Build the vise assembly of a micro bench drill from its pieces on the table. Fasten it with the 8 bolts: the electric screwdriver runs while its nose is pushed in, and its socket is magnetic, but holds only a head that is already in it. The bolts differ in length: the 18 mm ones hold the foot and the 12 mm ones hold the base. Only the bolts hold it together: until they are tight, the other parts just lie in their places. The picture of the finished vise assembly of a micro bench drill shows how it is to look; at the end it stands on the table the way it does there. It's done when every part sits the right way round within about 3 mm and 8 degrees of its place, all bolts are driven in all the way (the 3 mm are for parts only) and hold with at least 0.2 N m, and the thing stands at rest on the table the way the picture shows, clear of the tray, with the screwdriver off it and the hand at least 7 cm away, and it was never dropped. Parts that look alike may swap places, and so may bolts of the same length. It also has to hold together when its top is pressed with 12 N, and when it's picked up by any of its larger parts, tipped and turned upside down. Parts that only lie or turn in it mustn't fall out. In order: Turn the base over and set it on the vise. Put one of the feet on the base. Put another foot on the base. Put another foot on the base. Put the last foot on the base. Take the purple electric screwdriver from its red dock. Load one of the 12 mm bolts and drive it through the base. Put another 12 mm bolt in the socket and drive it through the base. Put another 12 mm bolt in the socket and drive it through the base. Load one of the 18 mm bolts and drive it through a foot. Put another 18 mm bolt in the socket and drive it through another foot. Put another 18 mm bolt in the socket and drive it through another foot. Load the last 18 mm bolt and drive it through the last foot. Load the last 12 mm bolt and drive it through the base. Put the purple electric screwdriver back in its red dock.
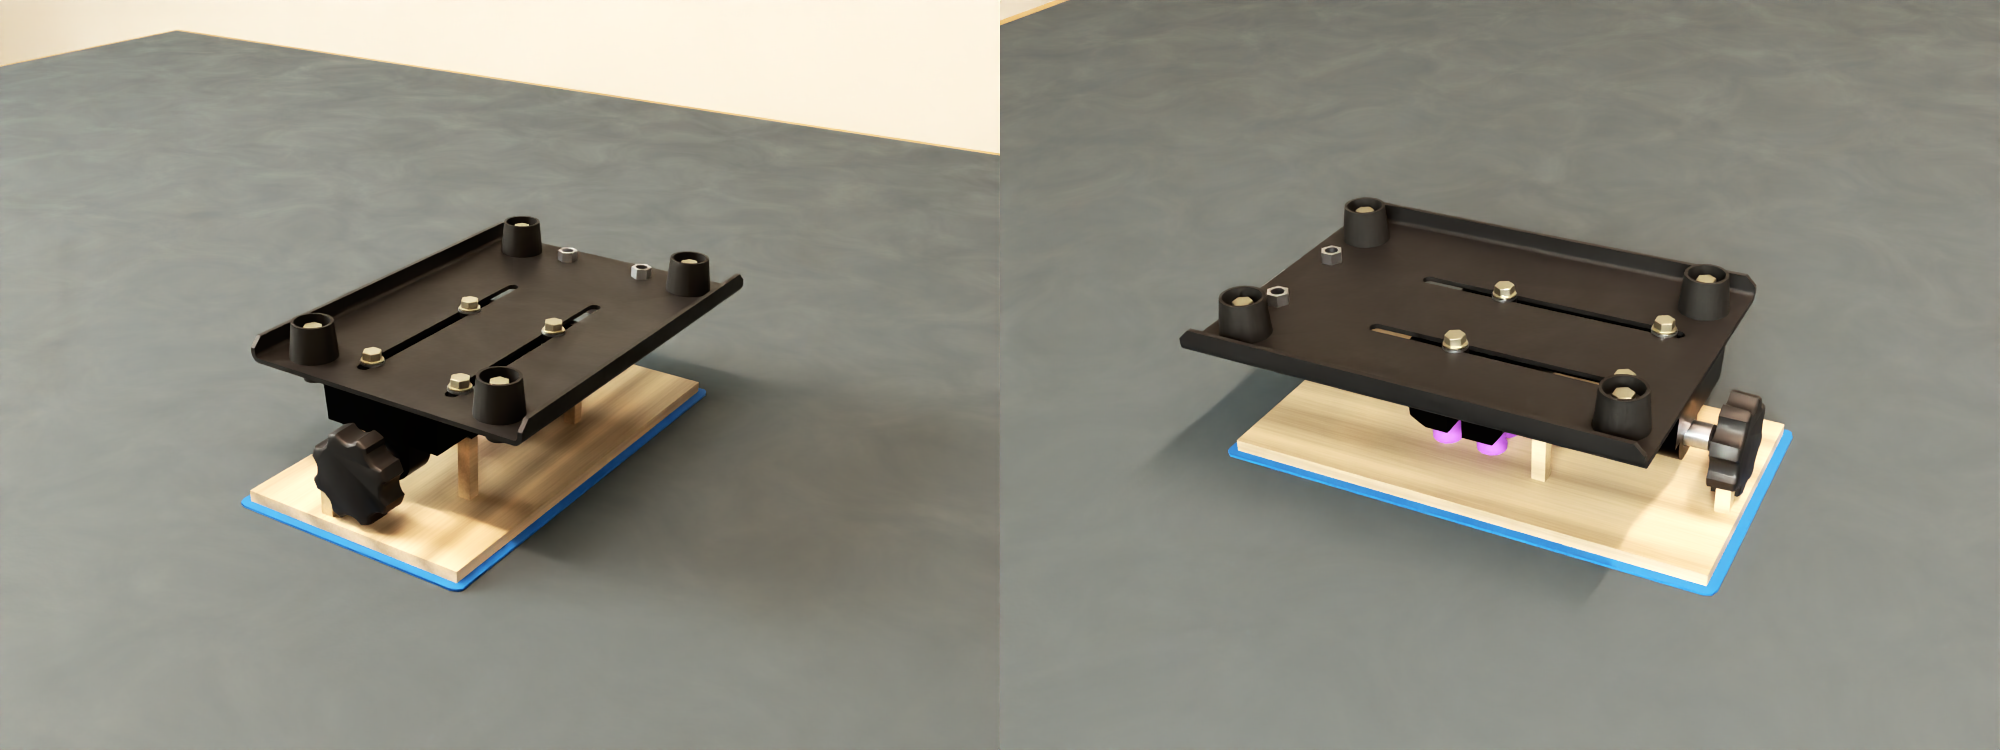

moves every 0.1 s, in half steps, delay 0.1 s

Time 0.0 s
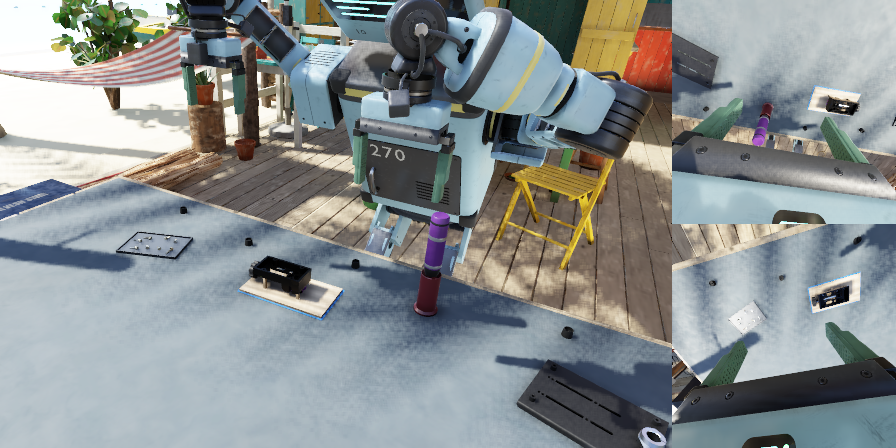C528 R444554471500600500588500453110e436503548 L526563399500600500412500547110e598536408

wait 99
L507504496500500500497
L525514487500502500500e529496498
L546524478500504500496e554490499
L565534471500506500500e573494499
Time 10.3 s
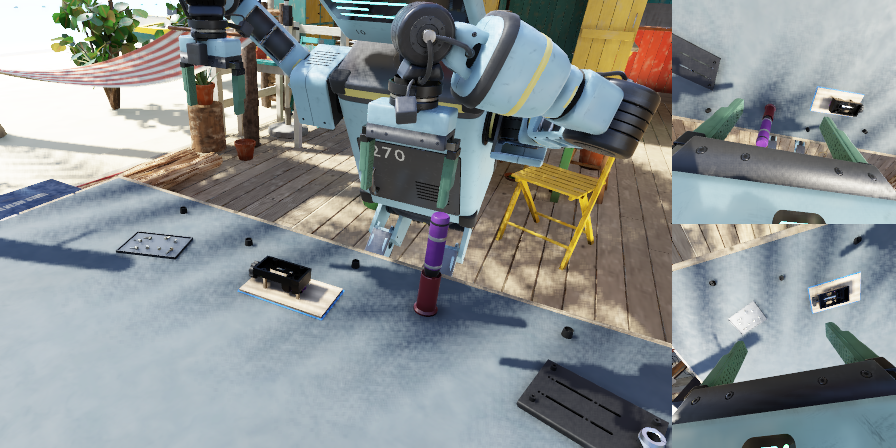C528 R443554471500600500588500453110e436503548 L530566397500600500412500548103e600536407

L575542465500506500495
L577544461500506500500
L579546460500506500495e574528501
L579544460500508500500
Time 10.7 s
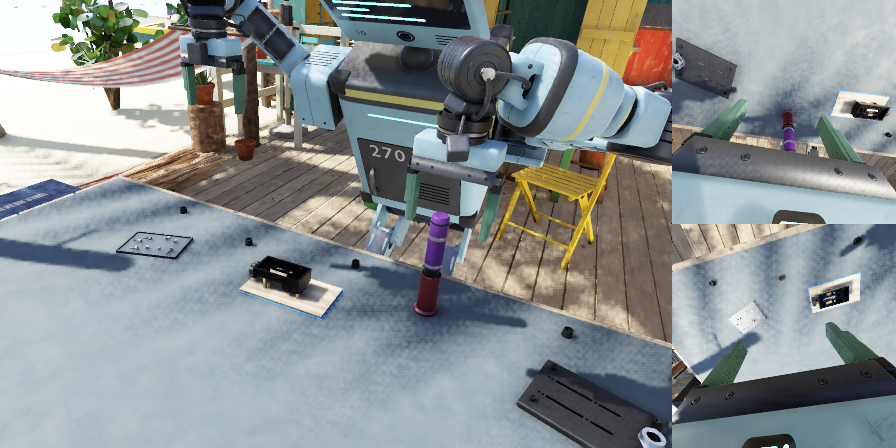C528 R444554471500600500588500453110e436503548 L546575389500600499415500552093e617539407

L579546460502508499495
L579546460500506500500
L579544460500506500495
L579542460500506500500e558520518
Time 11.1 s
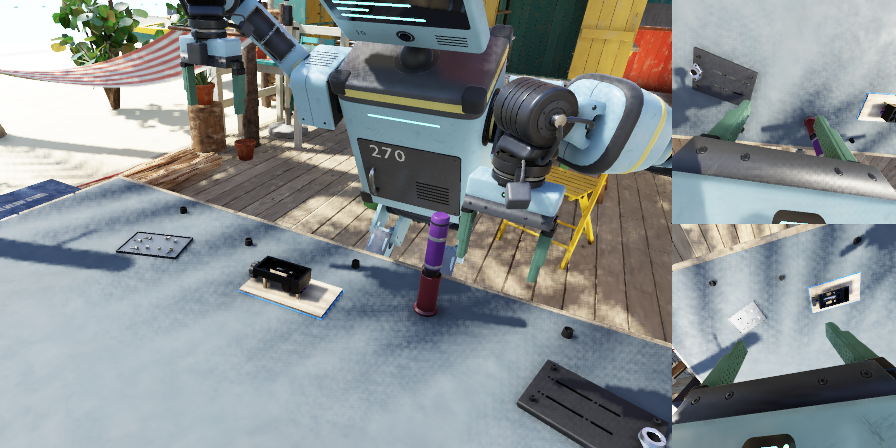C528 R444554471500600500588500453110e436503548 L563585380499600500418500557083e632545408

L579544460500506500495
L580544459499506498500
L580544459499506498495
L580546459500508500500
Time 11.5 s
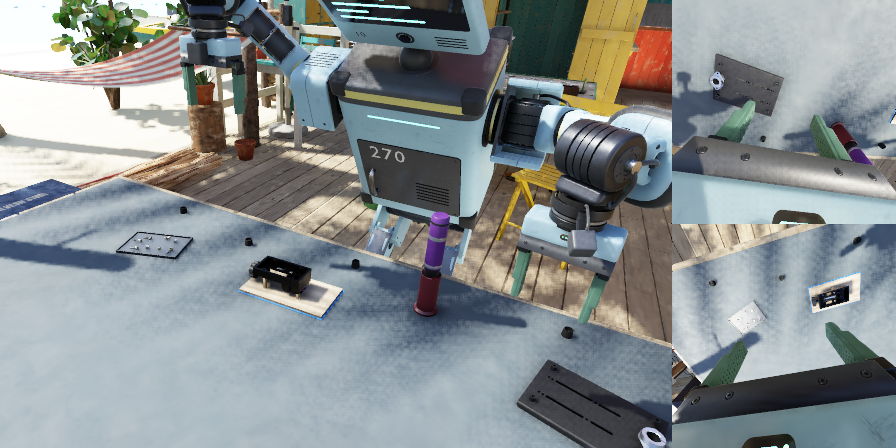C528 R444554471500600500588500453110e436503548 L581594371500600500421500561073e644551412

L580544462500508500495e539514520
L580544462500506500500
L579544460500506500495
L580546459499506498500
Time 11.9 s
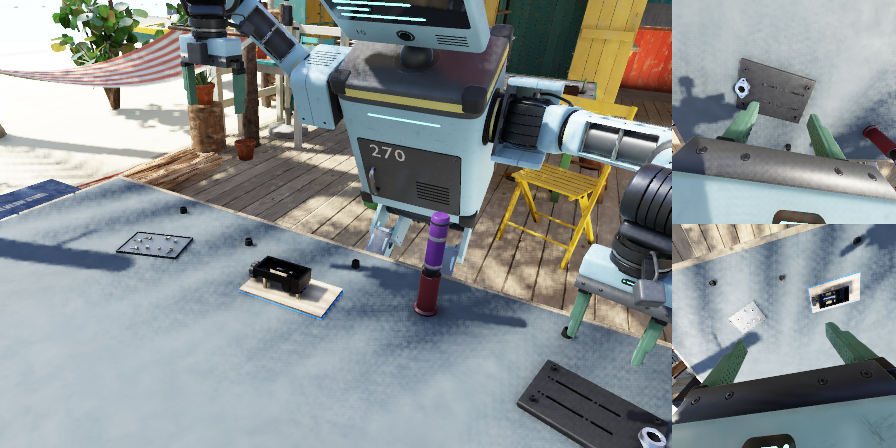C528 R444554471500600500588500453110e436503548 L599604363500600500424499565063e653554417

L579544460499506498496
L575544462500506500500
L564546467498506501500e509508506
L539550480
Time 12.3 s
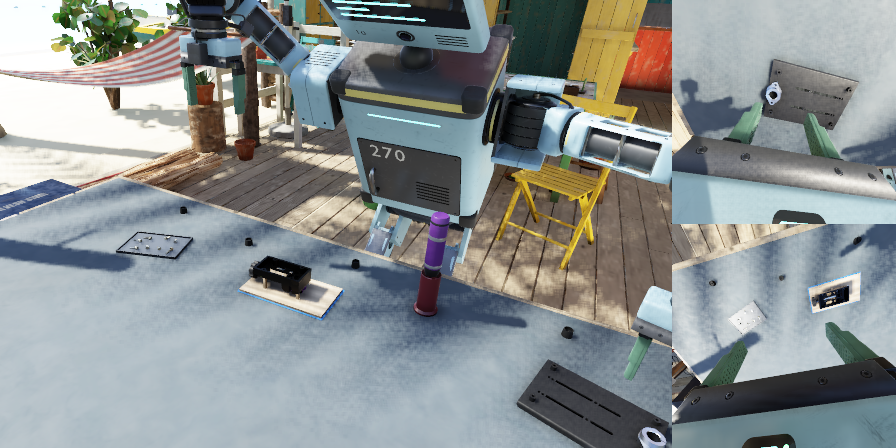C528 R444554471500600500588500453110e436503548 L616614354500600501427499569059e657558419

L518550491
L505546497
L502530499500500500503
hold
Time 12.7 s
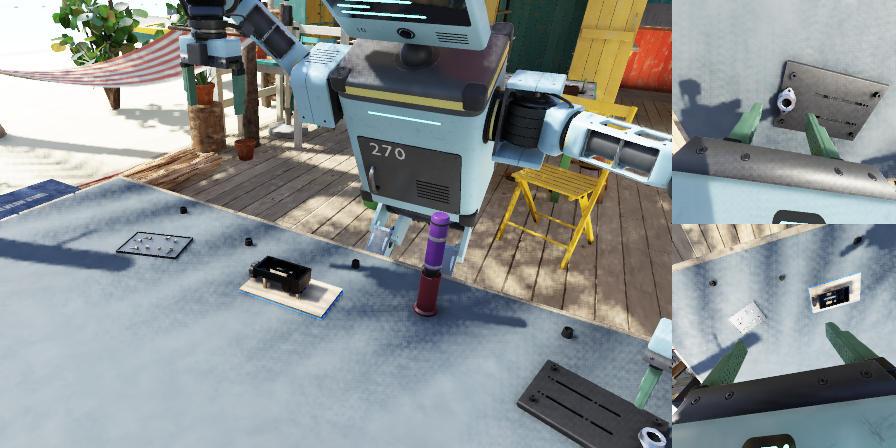C528 R444554471500600500588500453110e435502547 L620625352500600500428500569060e657561419

L498502501500500500496
hold
hold
hold
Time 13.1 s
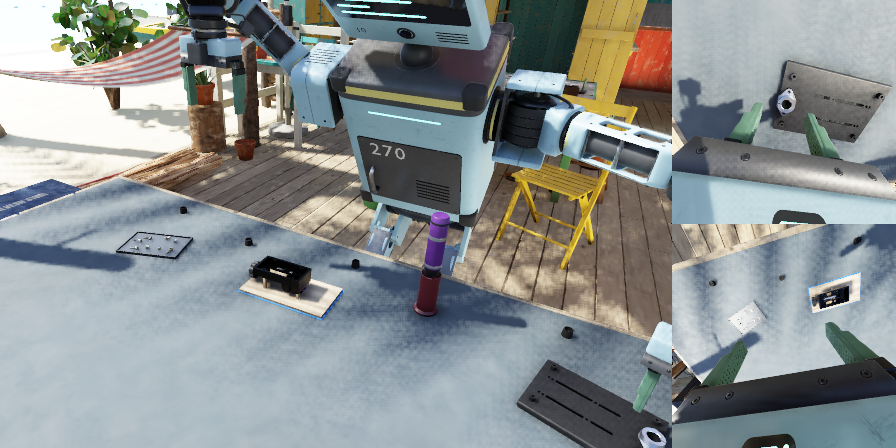C528 R444554471500600500588500453110e435502548 L619625352500600500428500569058e657561419

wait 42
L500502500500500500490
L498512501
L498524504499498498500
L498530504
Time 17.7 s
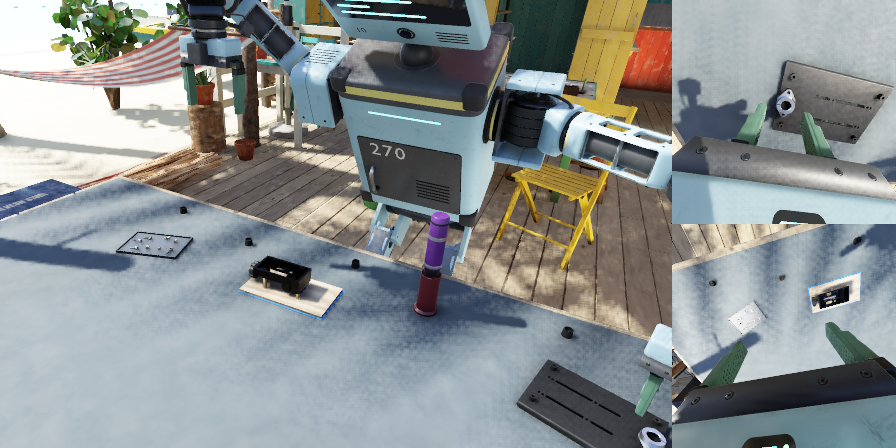C528 R444554471500600500588500453110e435502548 L619627352500600500428500569048e657562419

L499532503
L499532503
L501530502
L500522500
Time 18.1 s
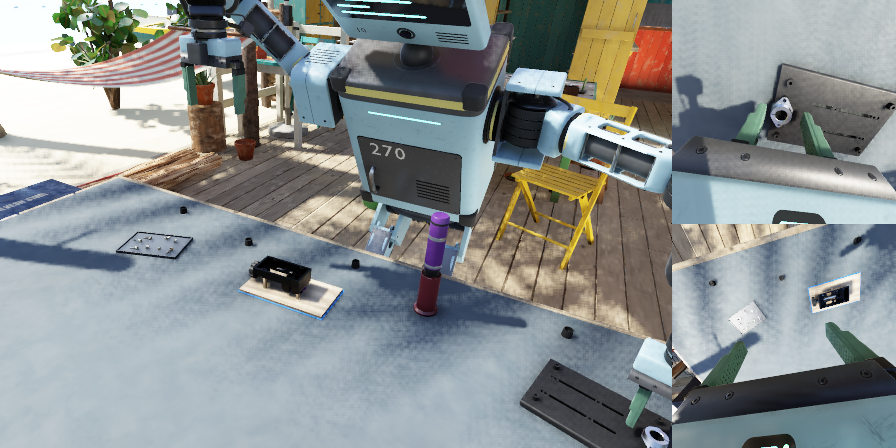C528 R444554471500600500588500453110e435502548 L619634353500600500427500569048e656564419

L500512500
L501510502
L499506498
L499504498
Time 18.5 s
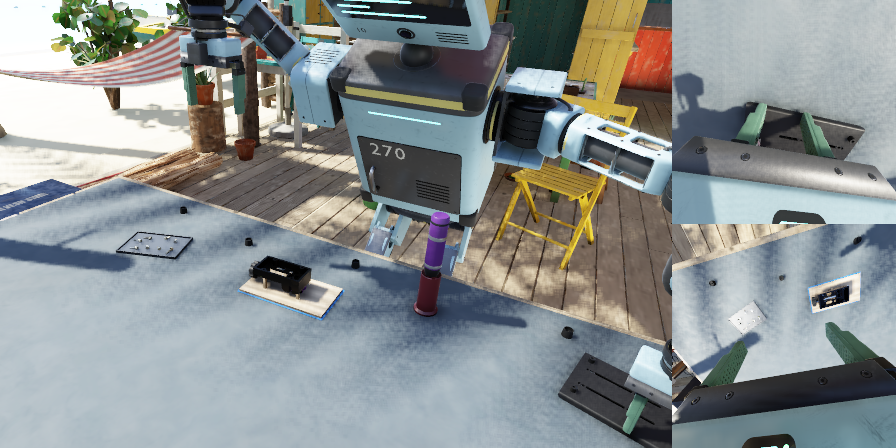C528 R444554471500600500588500453110e435502548 L619637353500600500427501569048e656565419

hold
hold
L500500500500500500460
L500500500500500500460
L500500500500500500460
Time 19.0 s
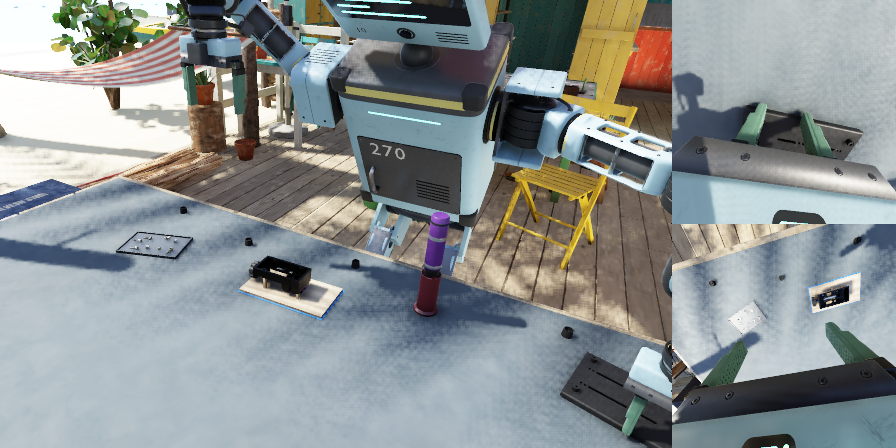C528 R444554471500600500588500453110e435502548 L619637353500600500427501569045e656565419

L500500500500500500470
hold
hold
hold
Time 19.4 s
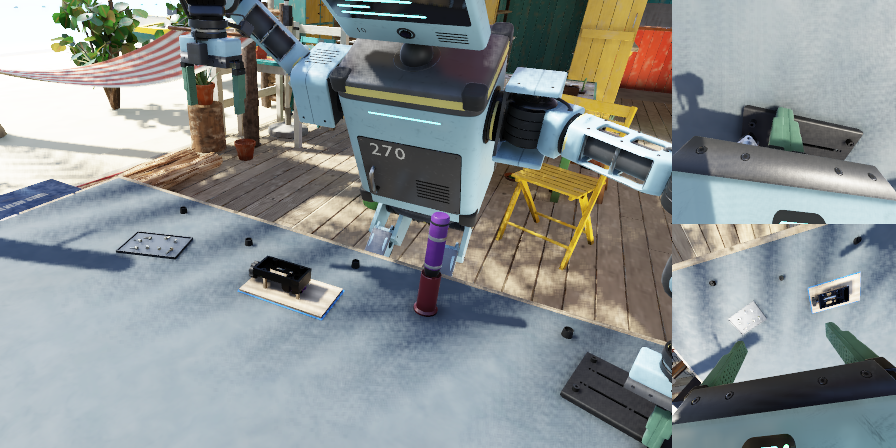C528 R444554471500600500588500453110e435502548 L619637353500600500427501569000e656565419

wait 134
L500498500500500500520
L501478502
L506458501500500500536
L533458508
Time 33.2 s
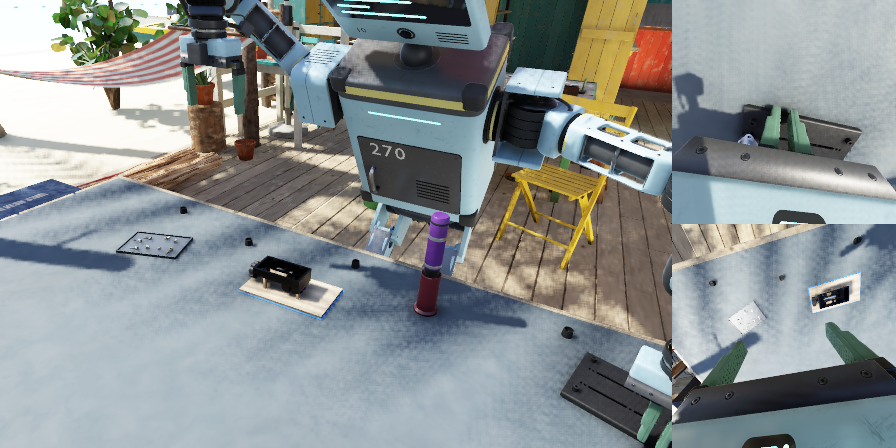C528 R444554471500600500588500453110e435502548 L619636353500600500427501569019e656565419

L562472515501500502519
L571486519
L566494518500500500506
L550498516
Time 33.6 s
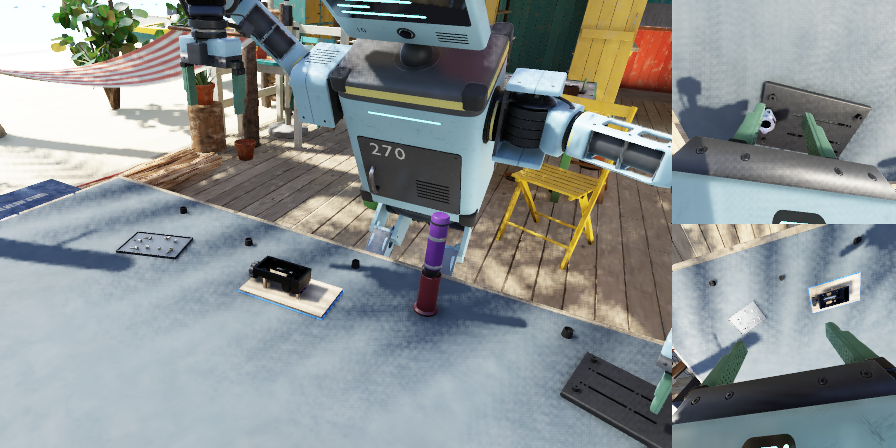C528 R444554471500600500588500453110e435502548 L630629355500600500427500569052e663562425

L535500511
L519500504
hold
hold
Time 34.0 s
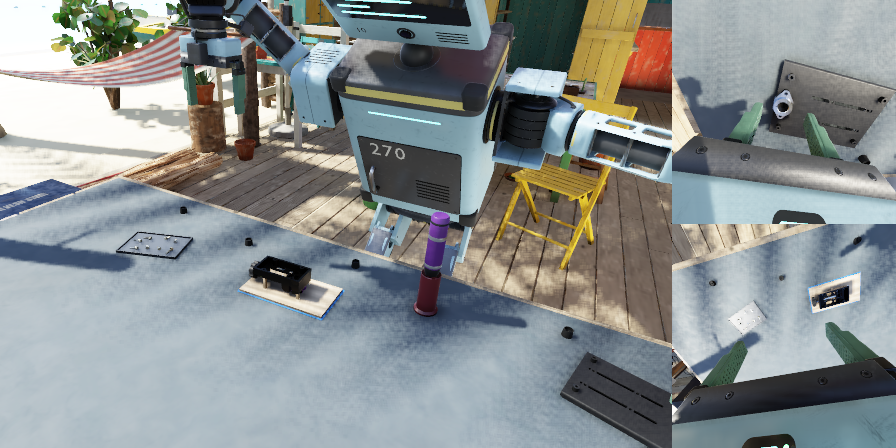C528 R444554471500600500588500453110e435502548 L638629358500600500428500569058e668562429

L500500500
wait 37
L500500500500500500490
L500508500
L502516499
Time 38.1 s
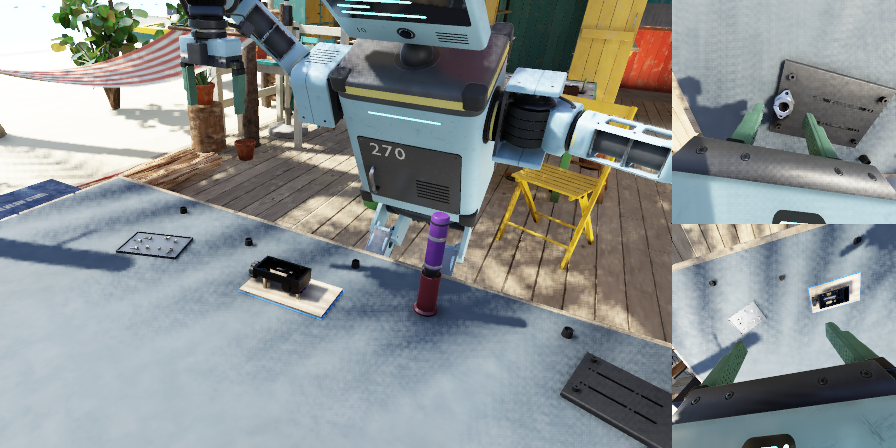C528 R444554471500600500588500453110e435502548 L638629358500600500427500569049e668562429

L502520499
L501522502
L501522502
L500520500
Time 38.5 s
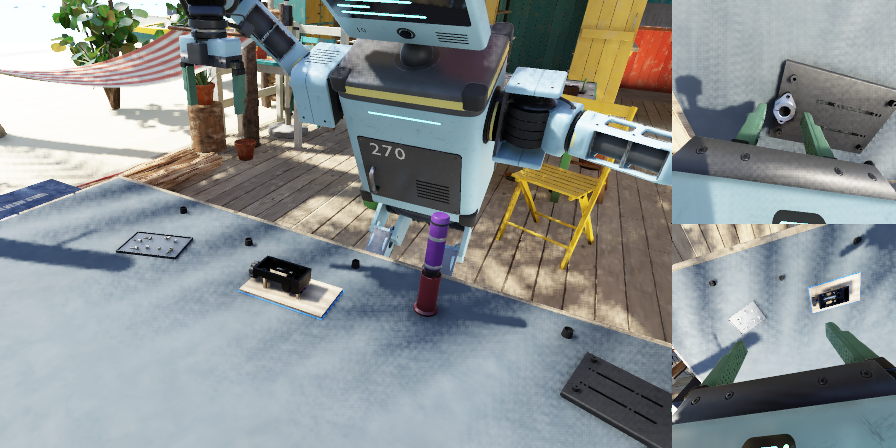C528 R444554471500600500588500453110e435502548 L639633358500600500427500569048e667563428

L500516500
L498512501
L500508500
L500508500
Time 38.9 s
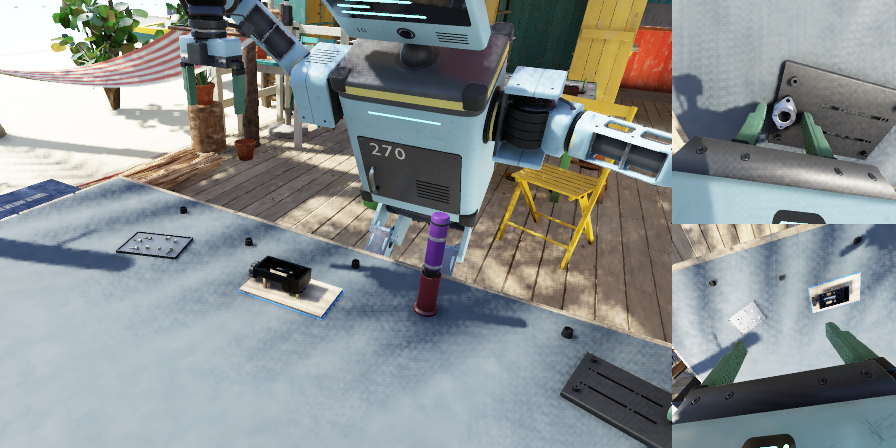C528 R444554471500600500588500453110e435502548 L638636358500600500427500569048e667564428

hold
hold
L500500500501502502460
L500500500501502502460
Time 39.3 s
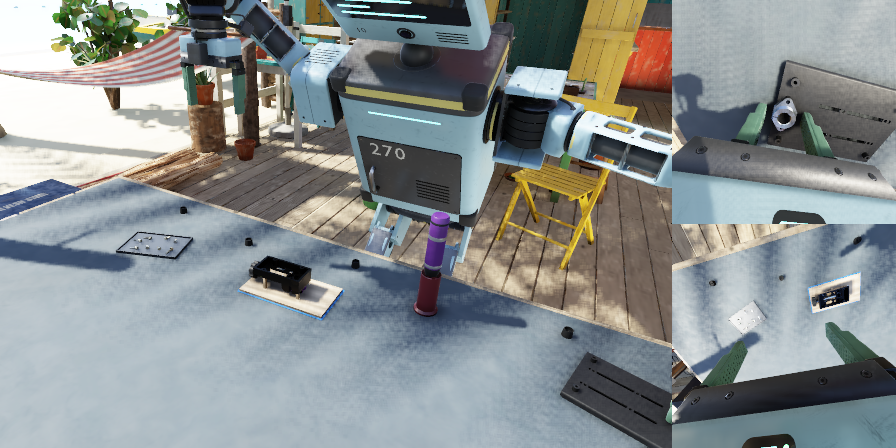C528 R444554471500600500588500453110e435502548 L638637358500600500428500569048e667564428

L500500500500500500460
L500500500499500498469
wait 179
R497500499
R492502498497500502500
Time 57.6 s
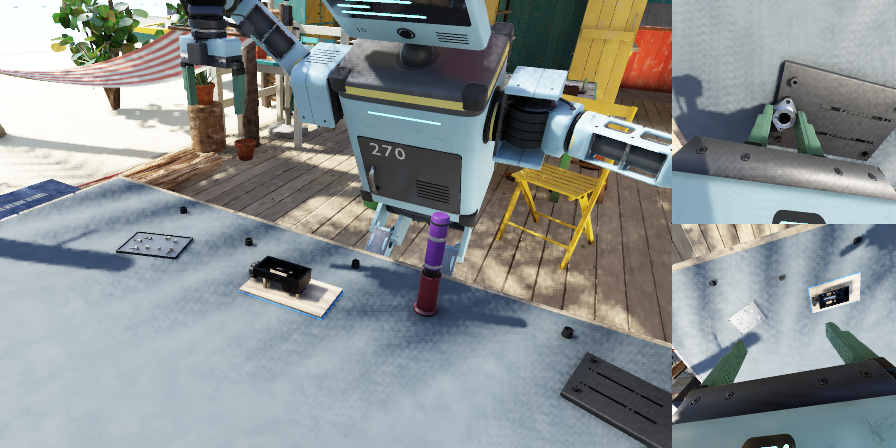C528 R444554471500600500588500453110e435502548 L638637358499600500428499569031e667564428

R485506498492502503500
R477508498490502504500e496504517
R468510499489502505500
R462510496485500507500e495510527
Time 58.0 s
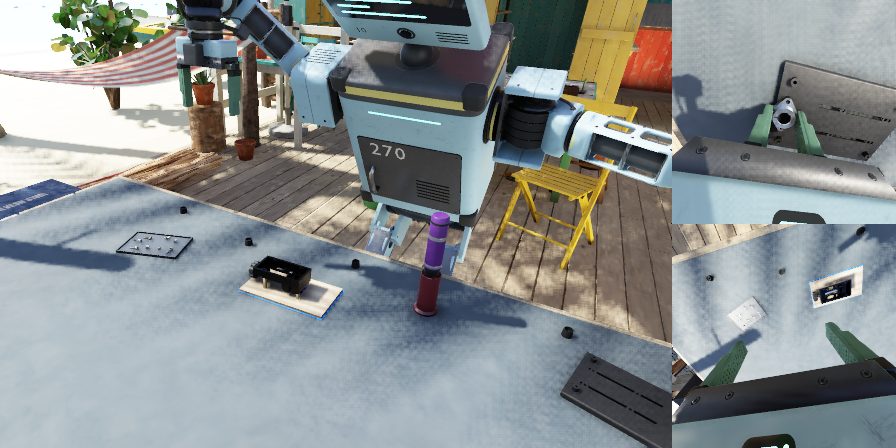C528 R440555470498600495588500452110e435503550 L638637358499600500428499569031e667564428

R455512495481500507500
R450514496479500508500e492514536
R446518494478500509500
R444518493474500512500e491522541
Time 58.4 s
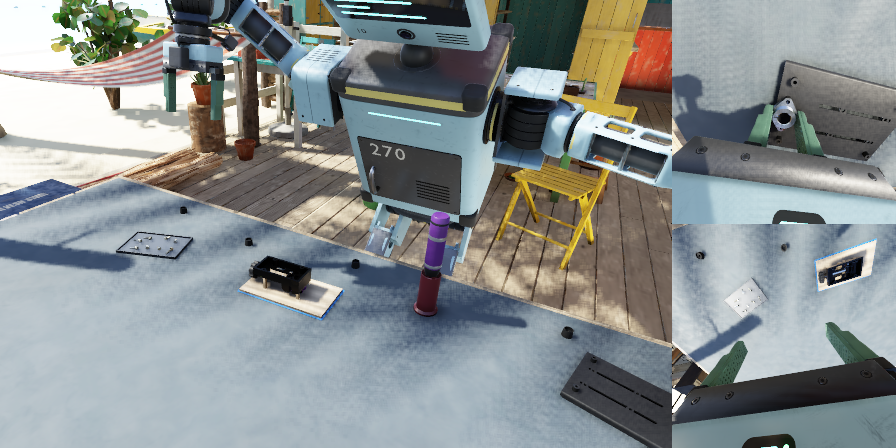C528 R431558470492598482588498452110e433506556 L638637358500600500428500569031e667564428

R440522495472496513500e491526546
R442520494471494514500e489532547
R447522491469492515500e487540546
R453524489467488516500e487546546
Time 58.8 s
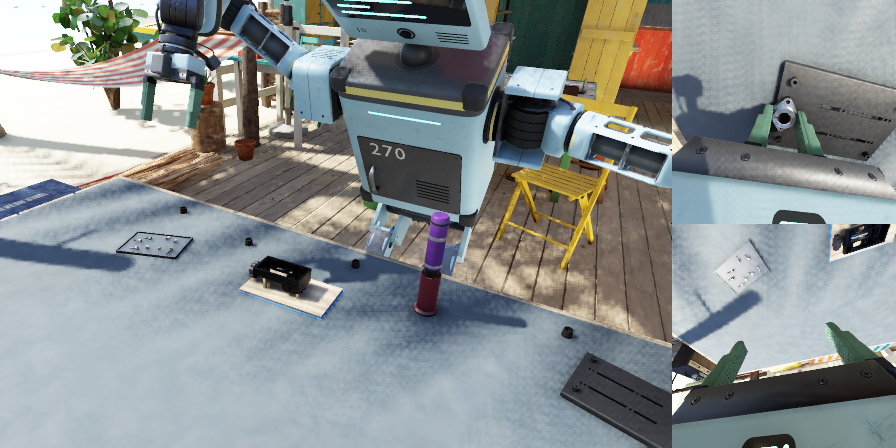C528 R418562468485591462589496455110e430512566 L638637358500600500428500569031e667564428

R461524487466486517500e487550546
R472524482464482518500e484556543
R483524477463480516500e486560537
R497522473462478515500e485566533
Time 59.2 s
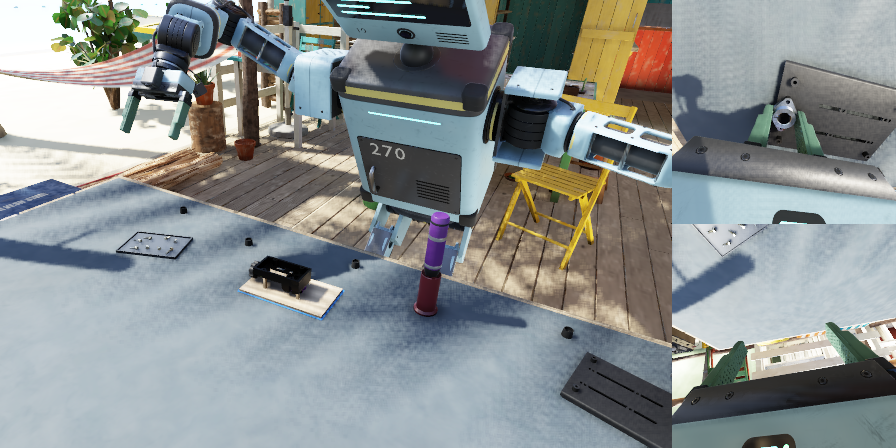C528 R410567465480576438594497466110e427523576 L638637358500600500428500569031e667564428

R510516470461478513500e487572527
R520510468459478509500e488572522
R526508467457480503500
R525502465456484497500
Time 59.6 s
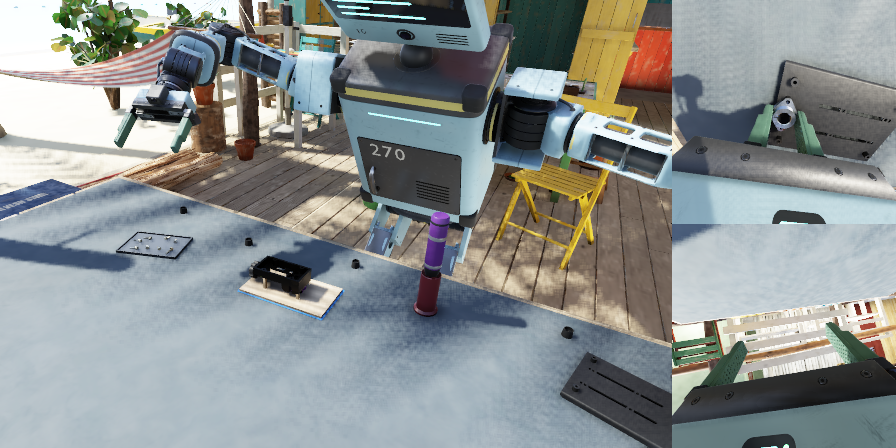C528 R411571459486552416599499483110e424538582 L638637358500600500428500569031e667564428

R524502466459488491500e486572497
R519502467463492483500 Le500498500
R514504463466492476500
R513512464470492471500e488564474
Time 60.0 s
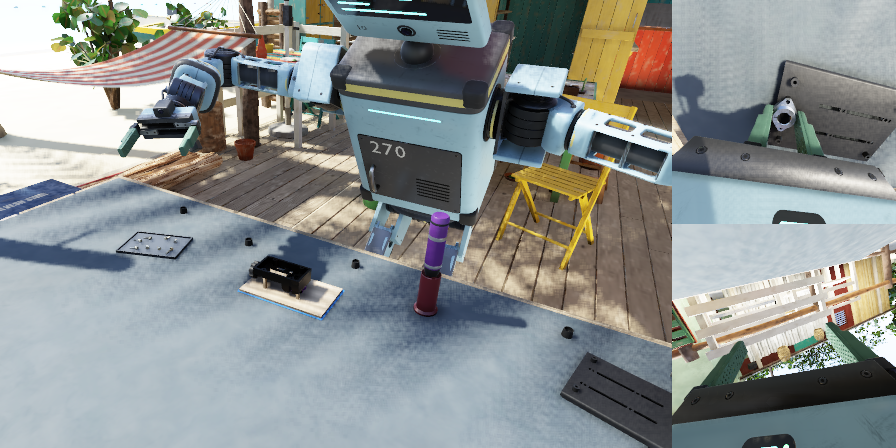C528 R416571451497524403599489495110e421554581 L638637358500600500428500570031e667563428

R512506462472492470500 Le500498500
R517512459475490468500
R527516457480484468500e487540454
R538506455482480471500 L500500500501500502500
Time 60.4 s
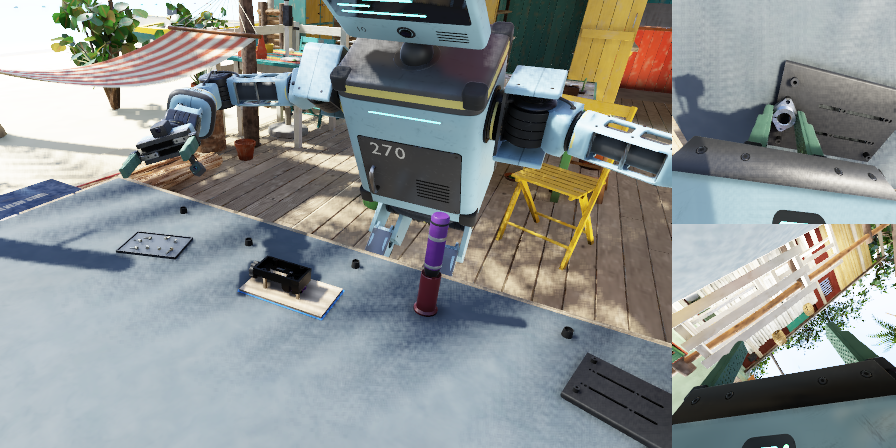C528 R420574442507503400594466506110e419568574 L638637358500600500428500569030e667564428

R553516453486476471500
R560514453488474474500e492522439
R565514457489472479500
R570512461493470481500
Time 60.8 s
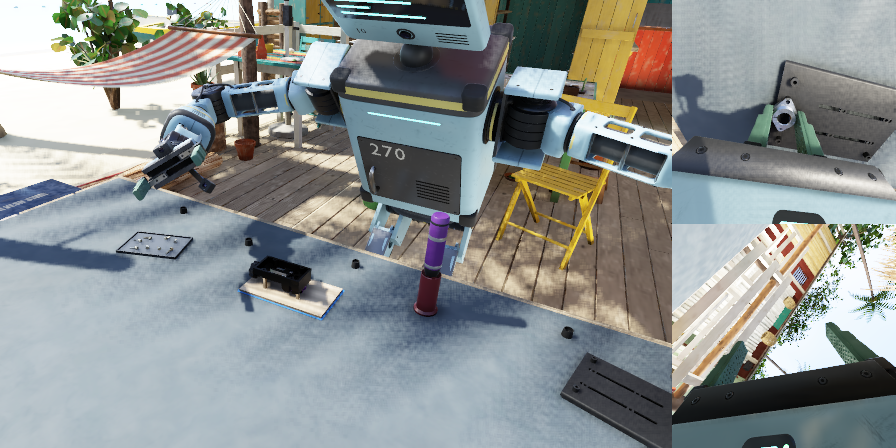C528 R431576432523488403582450526110e417574562 L638637358500600500428500569031e667564428

R576516466498468485500e494502438
R578512470498466489500
R577514475501466490500
R575516481505466492500e499486442
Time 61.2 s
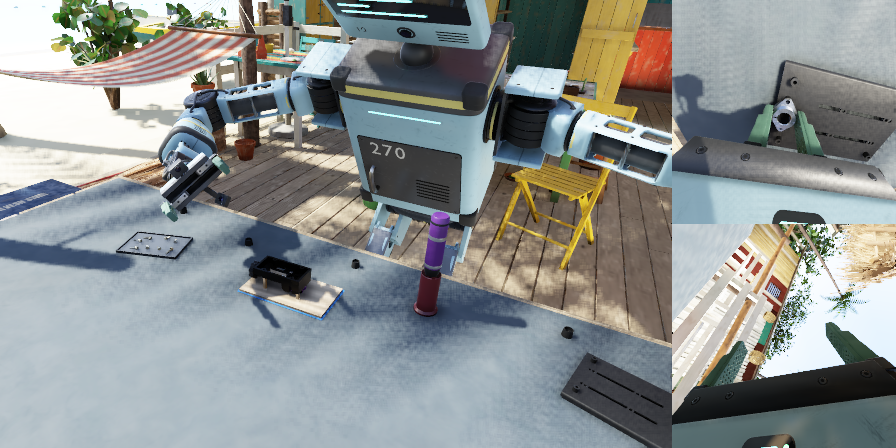C528 R447579425544480412567442547110e416576548 L639637358500600500428500569031e667564428

R571516489507466496500
R566516492507468500500
R562520497508470502500e502478451
R555520501511470503500
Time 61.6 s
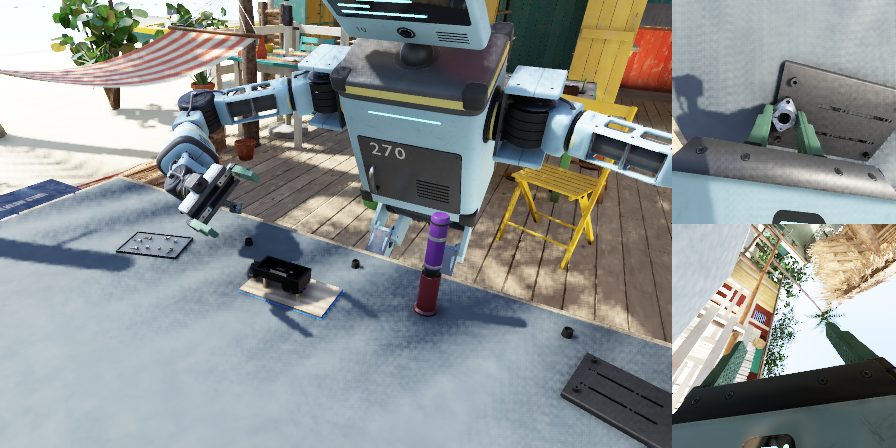C528 R463583422564482425551438559110e416573536 L639637358500600500428500569031e667564428

R547520503512472504500
R541518505510476505500e505476464
R534518505510478505500
R528516506510480505500
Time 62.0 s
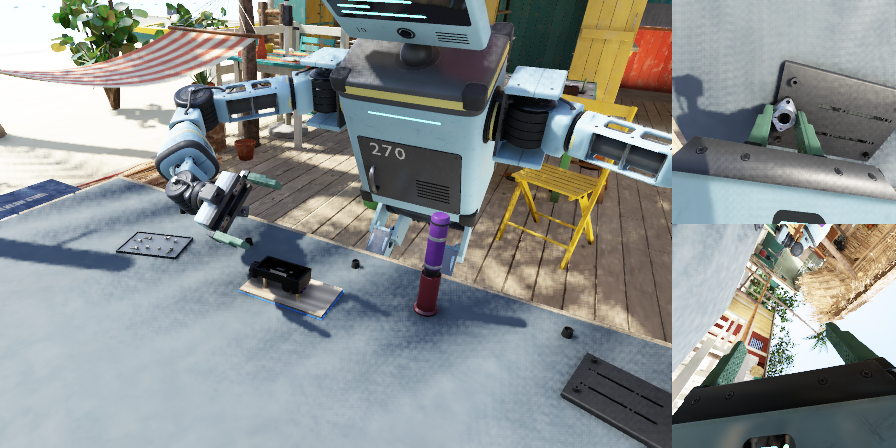C528 R474587422579489439540434563110e417568527 L639637358500600500428500569031e667564428

R523516507509484506500
R519514507509488506500e504480481
R513512506508490505500
R508508505505492504500
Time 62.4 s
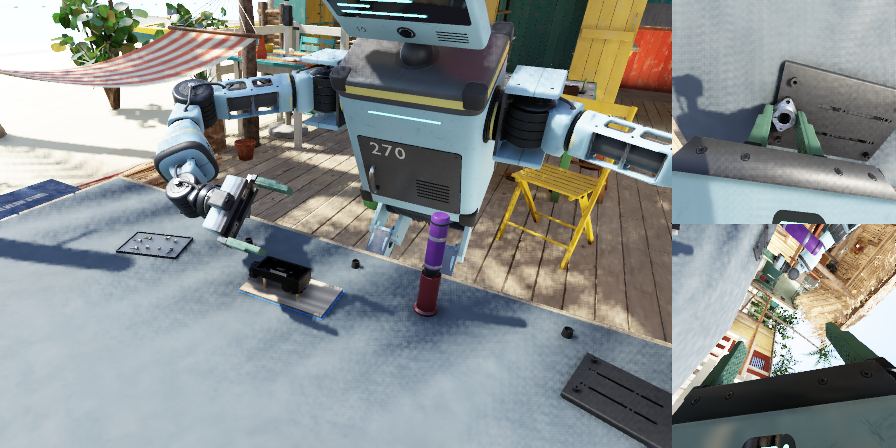C528 R479591424586497449535431563110e418564522 L639637358500600500428500569031e667564428

R507508503504494502500
R503502501501496502500
R501500502501498502500
R500500500
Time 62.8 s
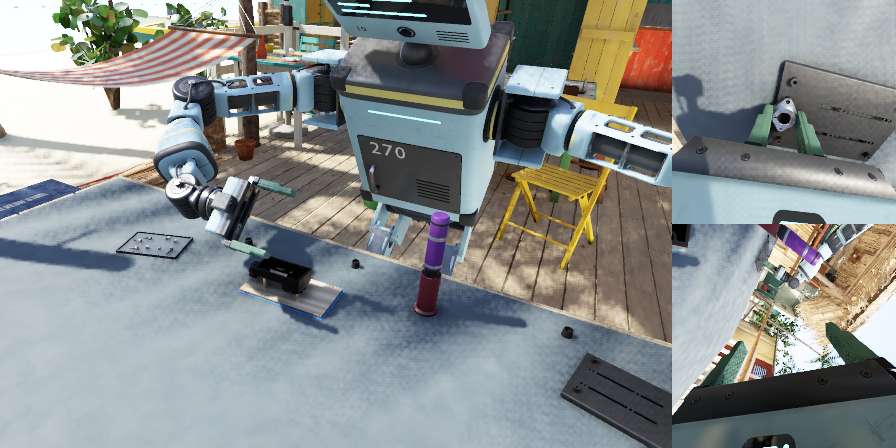C528 R480592424588500453533429563110e419562520 L639637358500600500428500569031e667564428

hold
hold
hold
hold
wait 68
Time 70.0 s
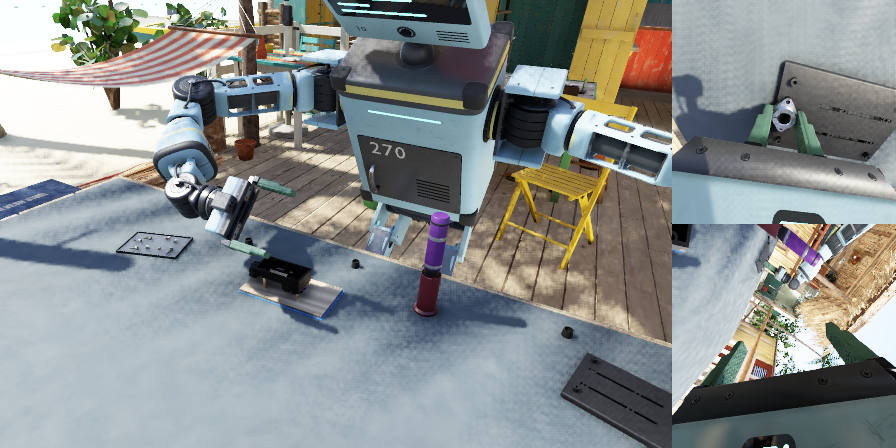C528 R480592424588501453533429562110e419562520 L639638358500600500428500569031e667564428

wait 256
L500486500
L498466501
L492444505504508502500
L479426511507524507500
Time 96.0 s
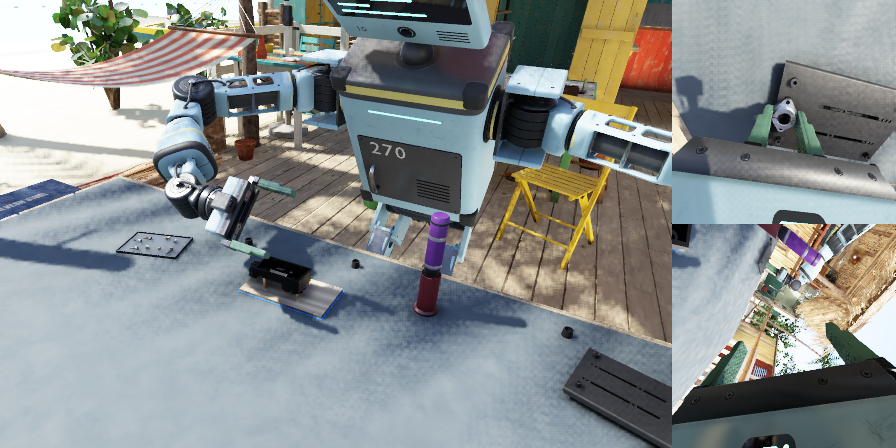C528 R480592424588501453533429562110e419562520 L638633358500600500428500570031e667563428

L465416515510538512500
L457412518514548515500
L445414518513554518500
L434422515512556519500
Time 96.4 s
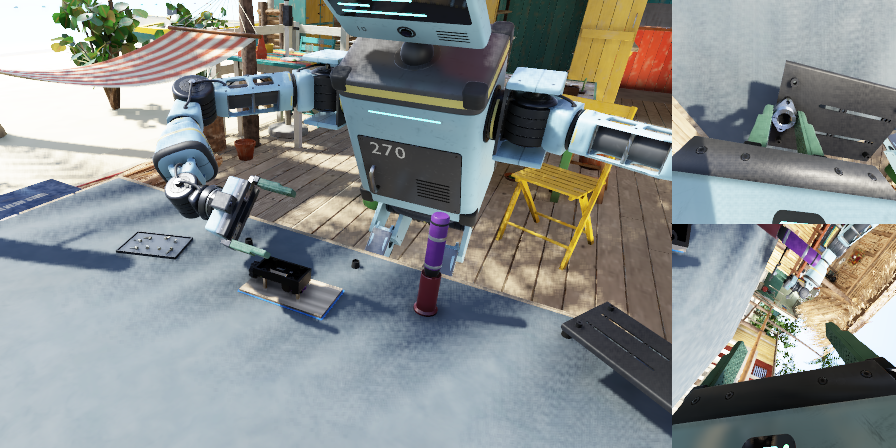C528 R480592424588501453533429562110e419562520 L631615361493599509454489588031e667560428

L422436511513554520500
L409452503511552521500
L404462497508548521500
L402466498507546522500e439492460
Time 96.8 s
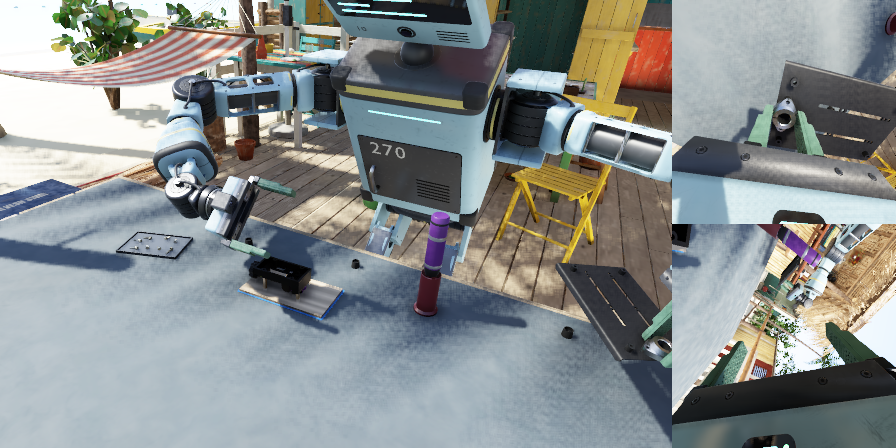C528 R480592424588501453533429562110e419562520 L613603363484596521496478597031e659559421

L403466500506546525500
L402468502505548527500
L402470510505548527500
L404466520504546528500e447496476
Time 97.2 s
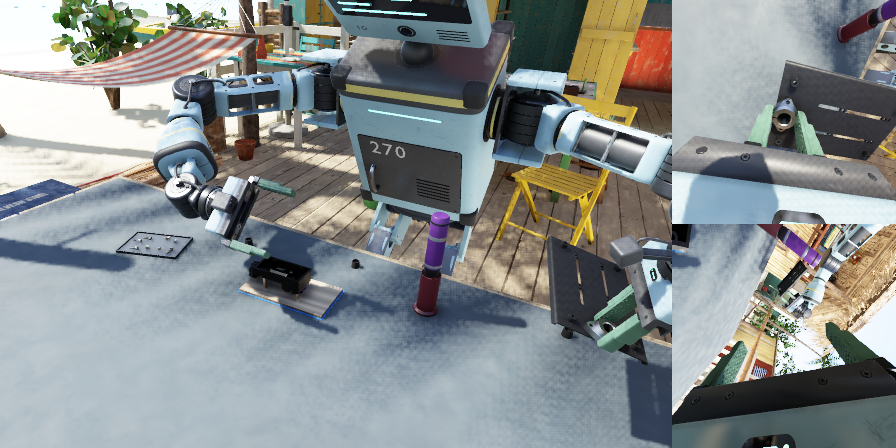C528 R480592424588501453533429562110e419562520 L591596363476592532535478591031e645558412

Re500498500 L408464530503546531500
L409462536501546532500e455500486
L409460536499546536500
L413470538501546535500
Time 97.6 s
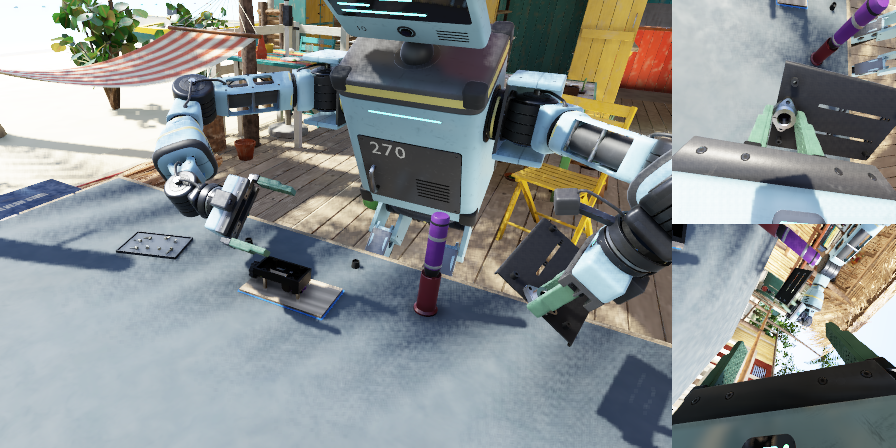C528 R480592424588501453533429563110e419561520 L571589370468585542569490572031e634556408

L412458537499544536500
L411462539497542537500e450502489
L411464539497540540500
L412462537495540541500
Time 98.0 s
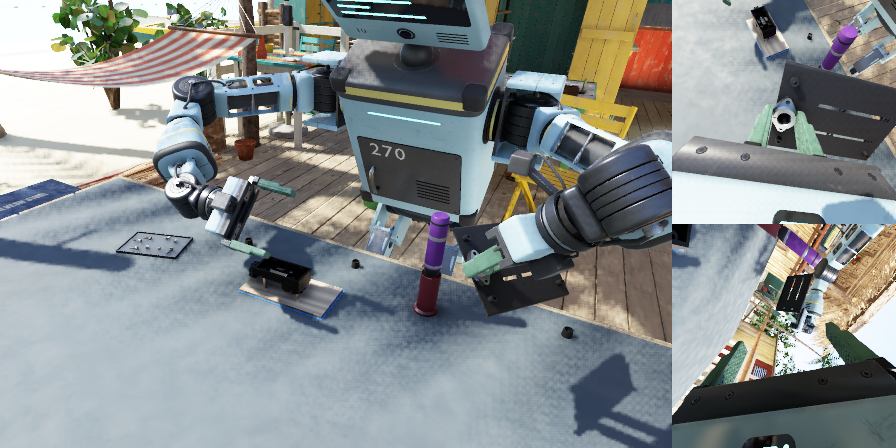C528 R480592424588501453533429562110e418562520 L551581378461576552588516544031e624559405

L412460537495538541500
L412462541493536542500e444502497
R502498503491504501496 L416464546492534543500
R509490506476512503500 L420464553492534543500
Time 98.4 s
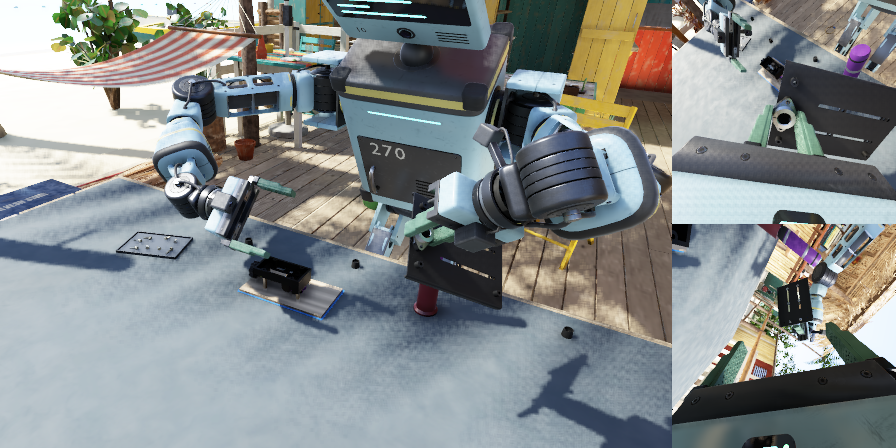C528 R480592424588500453534430563110e418562520 L531573387454565561587547516031e612560404

R511486510459522507492 L426466559492532543500e461514501
R515478512444530509500 L430460565492530543500
R517478515442536513493 L434464565491526541500
R516476514443540515500e506572551 L438466563491522541500
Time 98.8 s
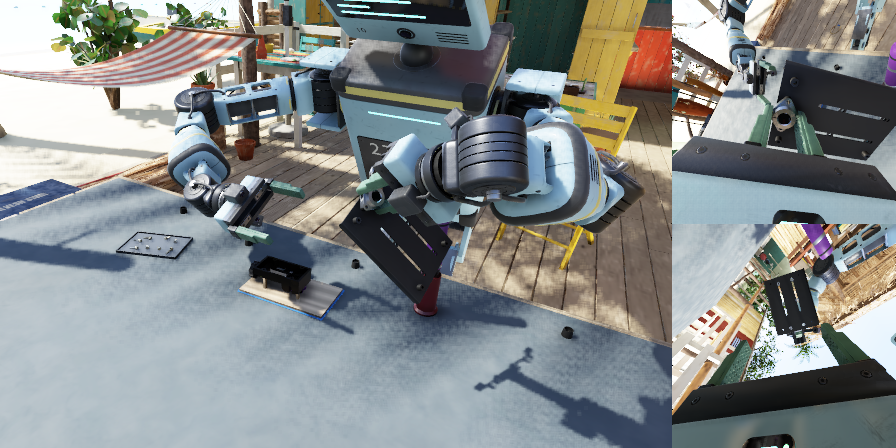C528 R483589426579487440550456575092e417571528 L515565400450553568567574492031e602563404

R516476511445540518492 L444470557491520539500
R521476503451542519500 L449472551494518535500e470510505
R527474495458538517500 L455476545493516530500
R531474478474524512500 L461478539492512529500
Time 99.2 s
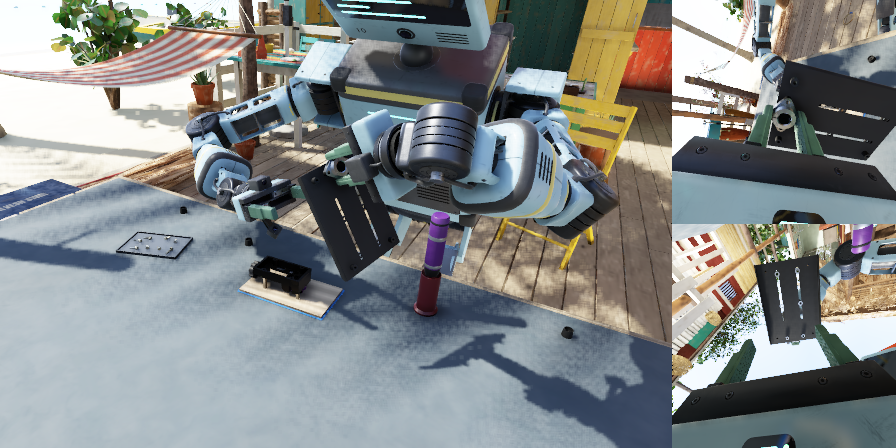C528 R488583428561470427575492566083e420588537 L502559412446542573541589479031e595567405

R533474463489512505500 L465480534493510526500
R529480463 L471486525496508519500
R521488473 L479490520497506514500
R510492486 L490492511
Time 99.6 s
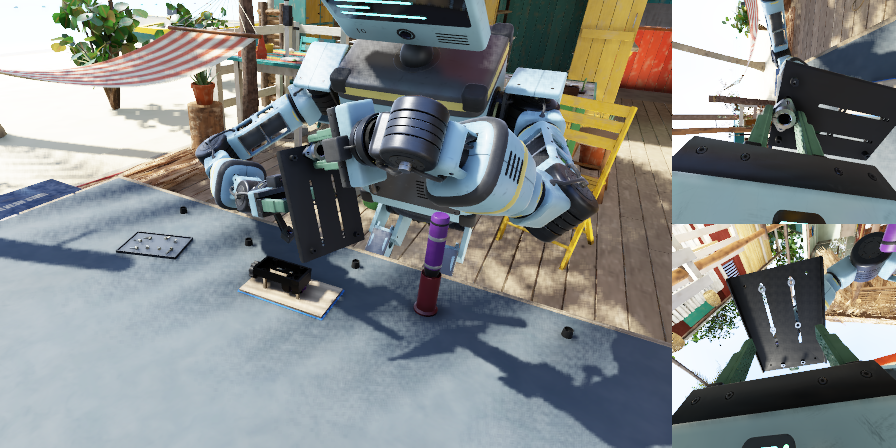C528 R494578421556466425580500560083e427601531 L495556419445536575523593472031e589569407

L498496504
hold
hold
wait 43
R502500496499502498500
